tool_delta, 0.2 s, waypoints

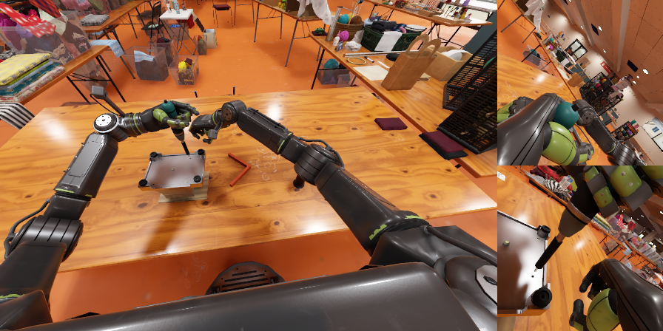R -190 470 498, -24 97 9, -90 -25 36, 4, tips 18 33 107, 18 61 108, 7 44 74, -10 41 66, -22 40 60. L -167 288 398, 93 -1 -38, -38 2 -93, 21, tips 15 -22 125, 15 -71 125, 7 -43 75, -9 -37 71, -22 -33 68. Base. Head -8 52. Camera 611, 0 79 62, 100 0 0

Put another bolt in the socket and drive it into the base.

R500500500500500500499t500500500i500500500m500499499r500500500l500500500 L491500502500499500499t500498499i500500500m499499498r499495489l499493484 B500500500
